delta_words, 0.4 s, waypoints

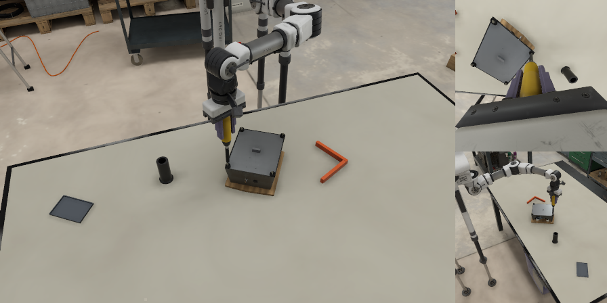R -31 714 776, 1 100 0, -80 0 -61, 30. Base. Camera 954, -3 72 70, 100 4 0

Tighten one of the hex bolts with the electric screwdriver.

R down 2 close 10 B500500500
